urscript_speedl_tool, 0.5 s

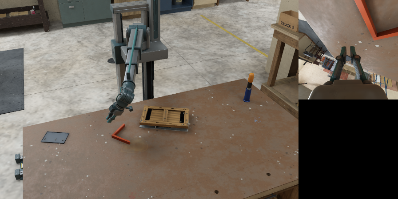R -269 1112 1417, -54 83 15, 34 37 -87, 11. Base. Camera 1209, -1 56 83, 100 2 0

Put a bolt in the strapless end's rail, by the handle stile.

speedl(in_tool([-0.100, -0.007, 0.053, 0.00, 0.21, 0.68]), a=5)
rq_move(226)
set_base([0.000, 0.000, 0.000])
